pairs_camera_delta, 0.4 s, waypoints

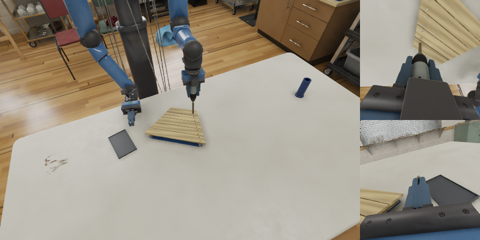R -241 14 994, 13 81 -57, -99 13 -3, 2. L 62 -127 949, 5 64 77, -98 16 -7, 33. Base. Camera 832, -6 -64 -76

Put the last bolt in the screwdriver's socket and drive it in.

R: position x=+0 y=+0 z=+0 grip=-2 | L: position x=-21 y=-8 z=-20 grip=-33 | base forward=+0 left=+0 turn_left=+0.0
